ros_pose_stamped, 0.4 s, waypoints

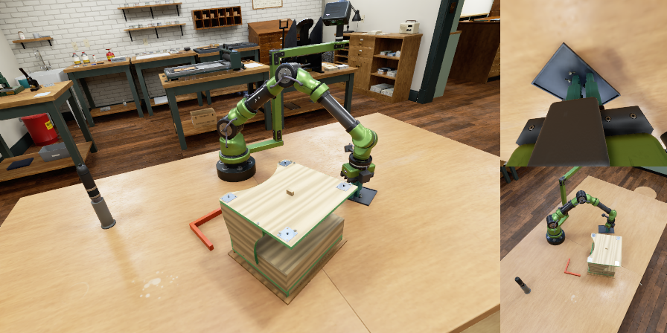R 363 317 776, -9 1 -100, -6 -100 0, 12. Camera 957 -238 1350, -83 26 -50, 35 93 -9
pose: {position: {x: 0.3634, y: 0.3165, z: 0.7763}, orientation: {x: -0.998, y: 0.032, z: 0.047, w: 0.001}}
gripper: {position: 0.0119}

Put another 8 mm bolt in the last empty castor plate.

pose: {position: {x: 0.3636, y: 0.3167, z: 0.7767}, orientation: {x: -0.998, y: 0.032, z: 0.047, w: 0.001}}
gripper: {position: 0.0000}
